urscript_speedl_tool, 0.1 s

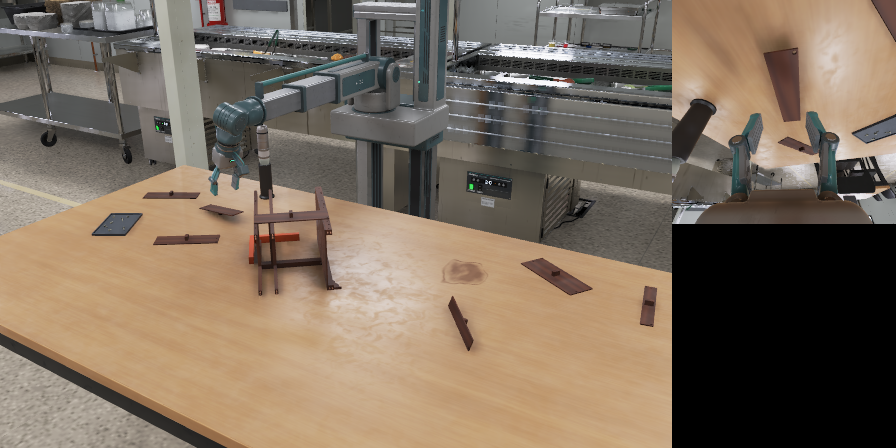R -339 673 1816, -20 95 26, -79 0 -62, 56. Base. Camera 763, -1 40 92, 100 3 0

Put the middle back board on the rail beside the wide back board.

speedl(in_tool([0.103, 0.013, 0.066, -0.08, -0.03, -0.18]), a=5)
rq_move(106)
set_base([0.000, 0.000, 0.00])
